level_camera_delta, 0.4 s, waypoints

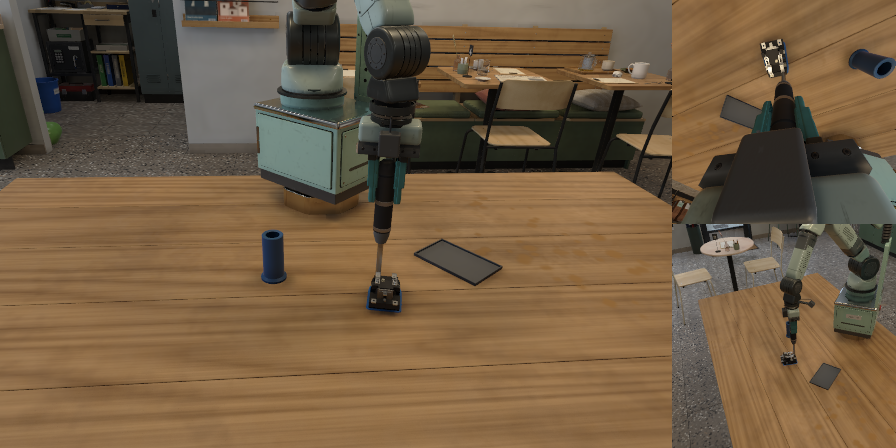R 90 319 744, -1 100 0, -99 -1 12, 30. Camera 508, 1 45 89, 100 -3 0

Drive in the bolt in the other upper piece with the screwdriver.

R500504500500500500470
